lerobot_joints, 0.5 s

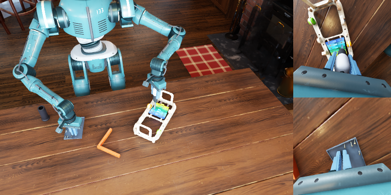R joints 52 30 -71 74 59 -80 64, 503 -187 19, 0 0 -100, -38 -92 0, 7. L joints 60 54 -66 100 73 -91 -30, 459 282 161, 0 0 -100, -95 -31 0, 34. Torso joints 441. Base. Camera 1309 -23 1074, -66 20 -72, 26 96 2
{"right_j1.pos": 52.0, "right_j2.pos": 30.1, "right_j3.pos": -71.1, "right_j4.pos": 74.3, "right_j5.pos": 59.3, "right_j6.pos": -79.8, "right_j7.pos": 63.9, "right_grip.pos": 6, "left_j1.pos": 60.1, "left_j2.pos": 54.2, "left_j3.pos": -66.5, "left_j4.pos": 100.1, "left_j5.pos": 73.1, "left_j6.pos": -91.4, "left_j7.pos": -29.8, "left_grip.pos": 31, "t1.pos": 441.4, "forward.pos": 0.0, "left.pos": 0.0, "turn_left.pos": 0.0}

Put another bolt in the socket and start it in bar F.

{"right_j1.pos": 51.7, "right_j2.pos": 29.8, "right_j3.pos": -71.0, "right_j4.pos": 73.8, "right_j5.pos": 59.1, "right_j6.pos": -79.4, "right_j7.pos": 63.7, "right_grip.pos": 8, "left_j1.pos": 59.7, "left_j2.pos": 54.2, "left_j3.pos": -66.8, "left_j4.pos": 100.0, "left_j5.pos": 72.5, "left_j6.pos": -90.7, "left_j7.pos": -29.8, "left_grip.pos": 0, "t1.pos": 441.0, "forward.pos": -0.1, "left.pos": -0.2, "turn_left.pos": 0.0}
